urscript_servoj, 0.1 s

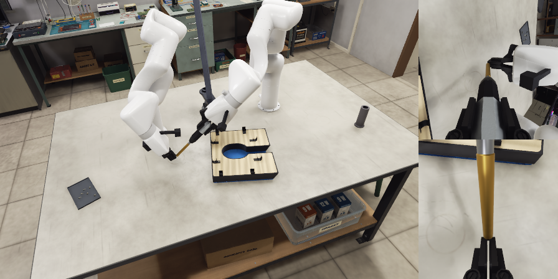R joints -71 -36 60 157 64 69 -137, 364 -301 104, 8 44 -89, 98 -19 0, 2. L joints 15 9 33 119 55 38 -8, 390 -146 226, -13 -69 -71, -17 -69 71, 29. Camera 1276 -384 923, -74 21 -64, 32 95 -6
servoj([-1.2392, -0.6355, 1.0467, 2.7462, 1.1246, 1.1974, -2.3867]) # right
rq_move(250) # right
servoj([0.2688, 0.1645, 0.5675, 2.0799, 0.9645, 0.6548, -0.1329]) # left
rq_move(173) # left

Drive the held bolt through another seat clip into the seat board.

servoj([-1.2378, -0.6353, 1.0437, 2.7455, 1.1254, 1.2014, -2.3873]) # right
rq_move(255) # right
servoj([0.2546, 0.1670, 0.5867, 2.0825, 0.9618, 0.6473, -0.4267]) # left
rq_move(252) # left
